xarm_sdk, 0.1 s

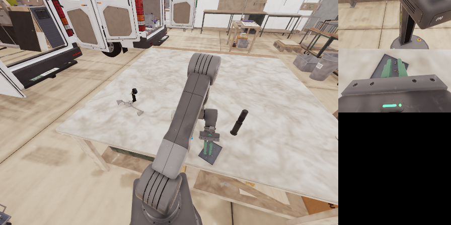R 275 -288 45, -68 20 -71, 29 96 0, 16. Base. Camera -86 -13 735, 73 -10 -68, -13 -99 0
arm.set_servo_cartesian([275.3, -287.8, 45.0, 179.6, -44.9, 163.6])
arm.set_gripper_position(126)
base.move(0.0, 0.0, 0.0)

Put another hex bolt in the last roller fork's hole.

arm.set_servo_cartesian([266.8, -285.8, 36.9, 179.6, -48.0, 160.6])
base.move(0.1, 0.1, 0.0)
